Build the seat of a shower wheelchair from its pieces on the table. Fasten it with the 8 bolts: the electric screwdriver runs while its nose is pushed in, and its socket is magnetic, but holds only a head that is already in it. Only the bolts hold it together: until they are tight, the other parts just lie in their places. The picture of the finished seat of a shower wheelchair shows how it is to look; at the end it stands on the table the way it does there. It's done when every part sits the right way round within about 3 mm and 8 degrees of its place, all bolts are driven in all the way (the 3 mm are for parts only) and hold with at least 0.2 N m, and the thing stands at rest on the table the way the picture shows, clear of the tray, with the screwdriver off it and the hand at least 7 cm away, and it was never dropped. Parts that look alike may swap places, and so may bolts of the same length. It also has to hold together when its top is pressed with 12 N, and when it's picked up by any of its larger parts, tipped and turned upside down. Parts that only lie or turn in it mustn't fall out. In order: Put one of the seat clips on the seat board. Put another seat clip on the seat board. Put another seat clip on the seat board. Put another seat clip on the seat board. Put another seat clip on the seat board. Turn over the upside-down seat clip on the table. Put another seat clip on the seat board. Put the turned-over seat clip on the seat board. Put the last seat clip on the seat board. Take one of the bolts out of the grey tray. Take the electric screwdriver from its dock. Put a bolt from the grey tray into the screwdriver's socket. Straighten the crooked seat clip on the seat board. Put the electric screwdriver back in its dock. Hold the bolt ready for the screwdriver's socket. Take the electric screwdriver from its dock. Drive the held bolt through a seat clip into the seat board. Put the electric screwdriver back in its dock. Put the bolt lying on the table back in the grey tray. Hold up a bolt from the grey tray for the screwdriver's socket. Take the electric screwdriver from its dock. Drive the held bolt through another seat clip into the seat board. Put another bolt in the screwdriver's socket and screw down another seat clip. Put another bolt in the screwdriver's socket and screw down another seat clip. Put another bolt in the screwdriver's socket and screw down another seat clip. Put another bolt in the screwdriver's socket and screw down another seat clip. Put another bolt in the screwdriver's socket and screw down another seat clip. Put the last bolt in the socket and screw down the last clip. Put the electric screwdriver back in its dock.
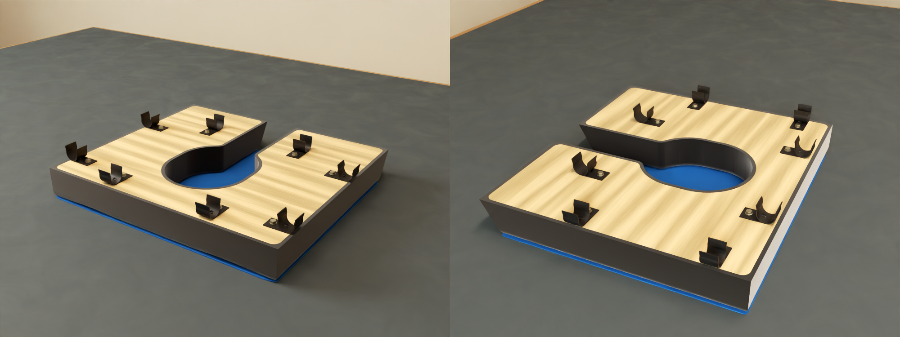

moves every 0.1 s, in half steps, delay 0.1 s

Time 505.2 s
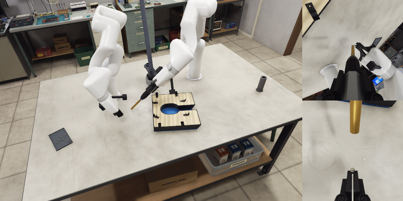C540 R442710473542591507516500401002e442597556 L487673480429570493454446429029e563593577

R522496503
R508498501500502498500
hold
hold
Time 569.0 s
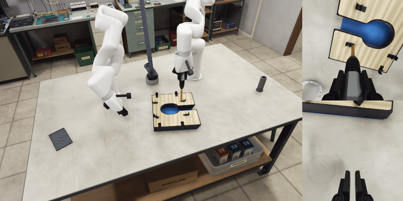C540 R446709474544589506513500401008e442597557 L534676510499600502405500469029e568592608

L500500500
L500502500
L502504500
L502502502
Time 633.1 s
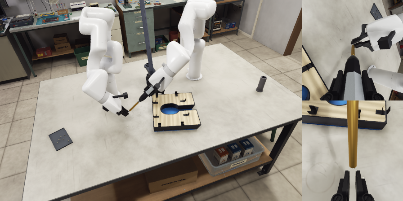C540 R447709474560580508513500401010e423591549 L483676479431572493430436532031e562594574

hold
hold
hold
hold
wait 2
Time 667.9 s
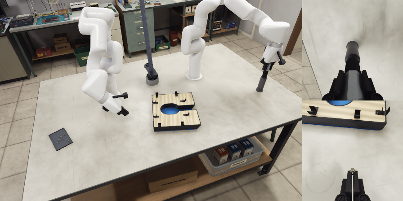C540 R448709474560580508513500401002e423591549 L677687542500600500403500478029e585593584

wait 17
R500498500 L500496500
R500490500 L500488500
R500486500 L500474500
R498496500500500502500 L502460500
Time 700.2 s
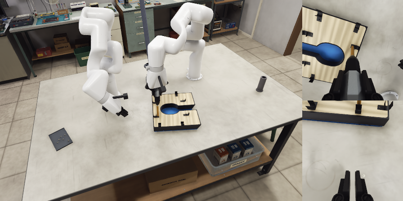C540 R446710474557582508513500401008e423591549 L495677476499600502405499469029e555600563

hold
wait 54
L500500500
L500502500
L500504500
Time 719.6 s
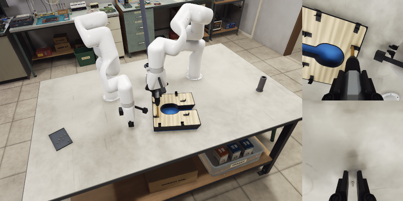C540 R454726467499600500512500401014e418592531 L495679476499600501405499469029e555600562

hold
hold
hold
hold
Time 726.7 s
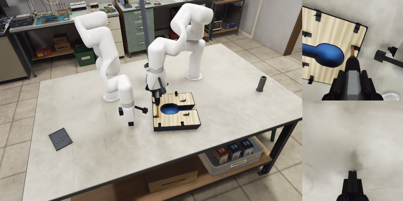C540 R454726467499600500512500401000e418592531 L496679476499600501405499469029e555600562

R496506499
R494506499
R494504499
R494502499
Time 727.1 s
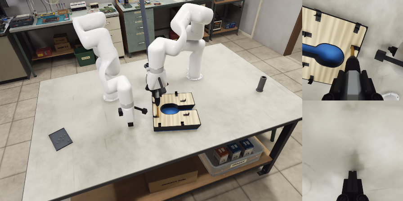C540 R453727467499600500513500401000e416592529 L496679476499600501405499469029e555600562

R494502499
R492500499
R494500499
R494500499
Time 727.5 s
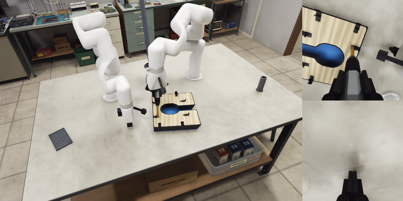C540 R452727467499600500512500401000e416592529 L496679476499600501405499469029e555600562

R492500501
R492498499
R494498499500500500514
R490496499500500500509
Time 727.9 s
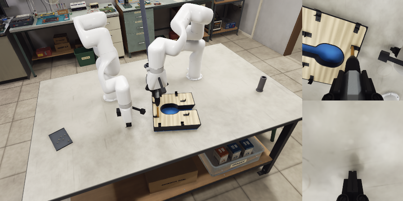C540 R450727467500600500512500401000e417592530 L496679476499600501405499469029e555600562

R484494498
R476494499500500502500
R470494498499500506500
R470496498499500508500
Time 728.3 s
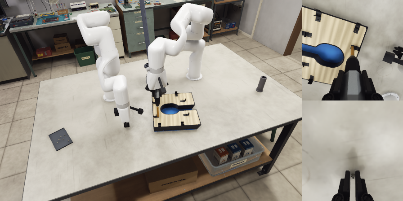C540 R446726467498600500513500401008e422591535 L496679476499600501405499469029e555600562

R476498497499500506500
R484500498
R494500499500500502500
hold
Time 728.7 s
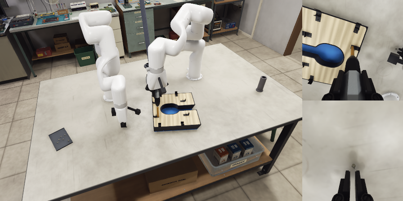C540 R442725466495600500512500401008e423591536 L496679476499600501405499469029e555600562

hold
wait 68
R500502500500498500500
R498506498500496500500
R498508498500494500500
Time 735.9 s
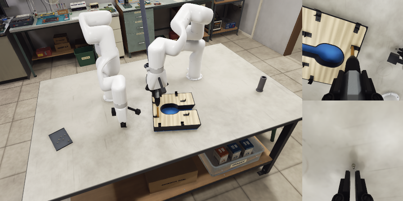C540 R442726466495600499513500401008e422591535 L496679476499600501405499469029e555600562

R498508498500494500500
R500508498
R500510500500498500500
R500508500
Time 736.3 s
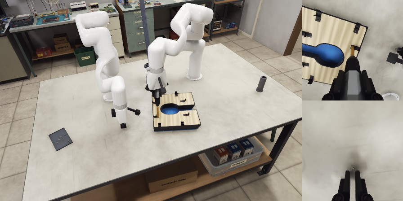C540 R442727466495600499517500401008e417592531 L496679476499600501405499469029e555600562

R500508500e474504480
hold
R500504500
hold
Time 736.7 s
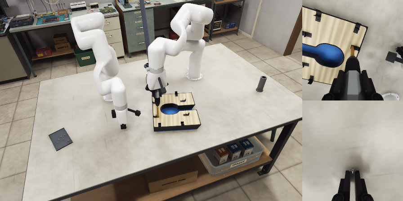C540 R442729466495600499517500401008e414592528 L496679476499600501405499469029e555600562

R500500500 L500498500
hold
hold
hold
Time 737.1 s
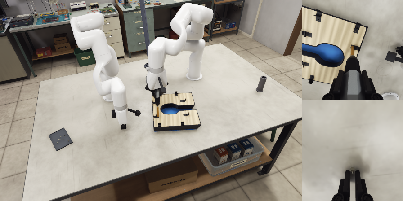C540 R442729465495600499517500401008e414592528 L496678476499600502405499469029e555600562

L500502500
hold
hold
hold
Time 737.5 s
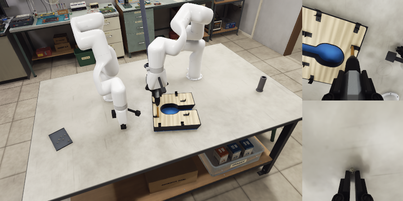C540 R442729465495600499517500401008e414592528 L495678476499600502405499469029e555600562

hold
hold
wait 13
R502504500500500500492
R502506500
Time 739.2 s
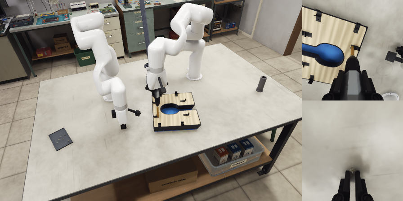C540 R442729465494600499517500401008e413592528 L495678476499600502405499469029e555600562

hold
hold
R498500500 L500498500
hold
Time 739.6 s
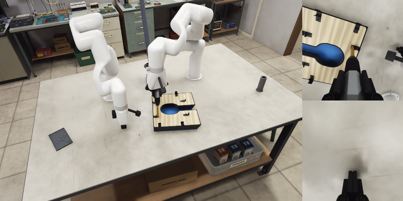C540 R443729465495600499517500401000e413592527 L495678476499600502405499469029e555600562

hold
hold
hold
hold
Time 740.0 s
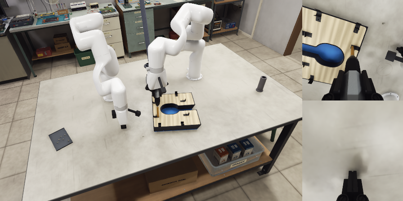C540 R442729465495600499517500401000e413592527 L495678476499600502405499469029e555600562

hold
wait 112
R500494498500500500514
R503482496500500500512
R510470485500498500514
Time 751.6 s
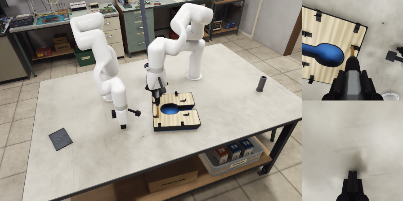C540 R443727465495600499517500401007e416592530 L495678476499600502405499469029e555600562

R526466459502496500500
R536462430500494500500
R536460416500494500500
R547460420500492500500
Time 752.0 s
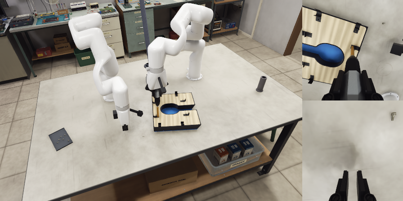C540 R449720453495600499521500402014e409594523 L496678476499600501405499469029e555600563

R548462418500494500500
R561468423500492500500
R567476426500492500500
R579488438500490500500
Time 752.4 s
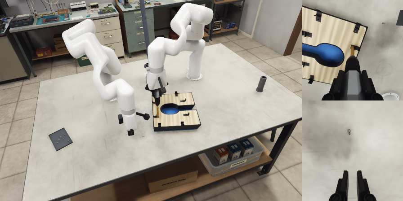C540 R460713437495600499526500403014e404600509 L495678476499600502405499469029e555600562

R587502457500490502500
R574516490500490502500
R538528535498490500500
R497536570498492500500
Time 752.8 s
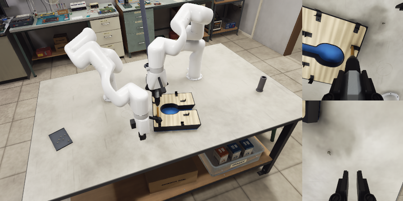C540 R474716434495600499533501405014e408606499 L495678476499600502405499469029e555600562

R481538578500492500500
R484534558 L500498500
R486534530500498500500
R493526507
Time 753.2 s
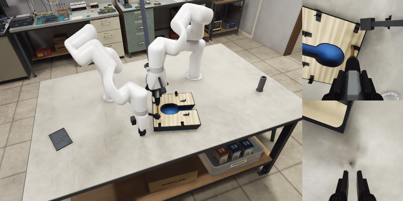C540 R470724446495600498536500407014e408603504 L496678476499600502405499469029e555600562

R500514500
hold
hold
R500500500
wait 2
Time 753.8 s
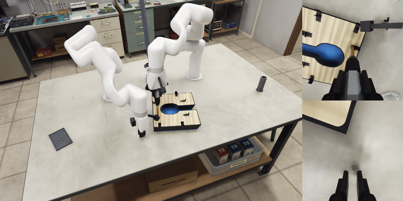C540 R470725446495600498536501407014e408603502 L495678476499600502405499469029e555600562

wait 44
R500504500500502500500
R498508498500506500500
R498512498
R498510498500504498500
R502508502
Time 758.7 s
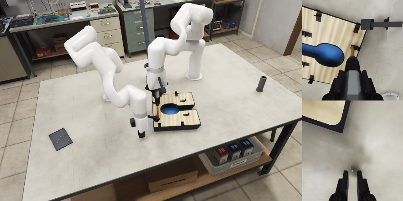C540 R470727446495600499534501406014e408604501 L495678476499600502405499469029e555600562

R498508500
R500508500
hold
R500502500
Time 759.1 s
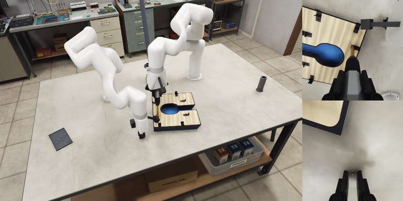C540 R470728446495600499533501406014e408605500 L495678476499600502405499469029e555600562

R502500500498500500486
hold
hold
hold
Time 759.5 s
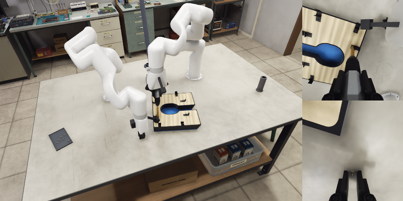C540 R470728446495600498533500406007e408605500 L495678476499600502405499469029e555600562

hold
hold
hold
hold
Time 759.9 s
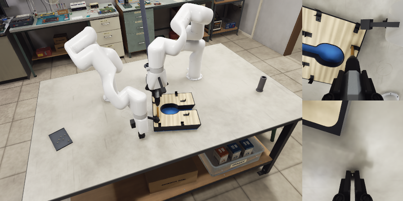C540 R470728446495600498533500406006e408605500 L495678476499600502405499469029e555600562

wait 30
R497488495
R493472489
R479456465e484492514
R463450445
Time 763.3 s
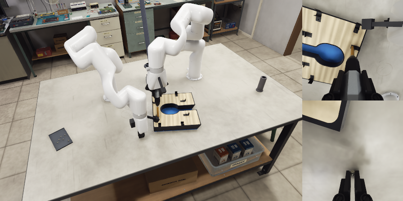C540 R469725444495600498533499406006e407603503 L495678476499600502405499469029e555600562

R443444430
R440444437502500500500
R423450445
R409460457
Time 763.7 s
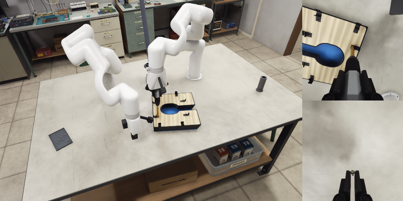C540 R458713431495600498533499406006e402602506 L495678476499600502405499469029e555600562

R395474472
R392480479e473488533
R392488489
R392492493
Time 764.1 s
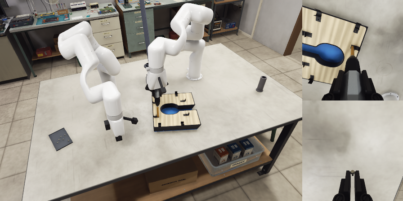C540 R437708426495600498533500406006e397599513 L495678476499600502405499469029e555600562

R388494495
R383498498500502500500
R380498504
R382496506e480496526
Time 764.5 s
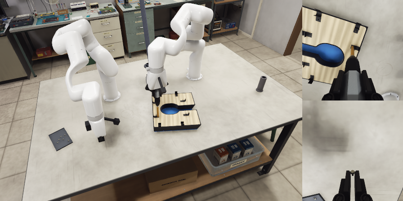C540 R414707425496600498532500405006e395597519 L495678476499600502405499469029e555600562

R386494507
R391498512
R391500512
R385506515
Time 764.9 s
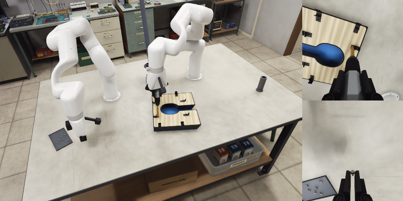C540 R391706427496600498533500405006e391597523 L495678476499600502405499469029e555600562

R383510514
R382512518
R390514525500502500500e462512513
R392516534500502502500
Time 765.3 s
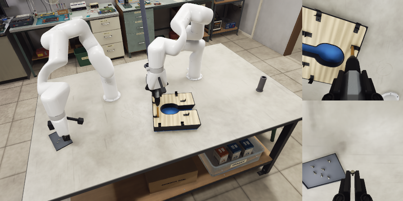C540 R367708431496600498533500405006e384599525 L495678476499600502405499469029e555600562

R407526548
R417536559
R433550574
R451554578
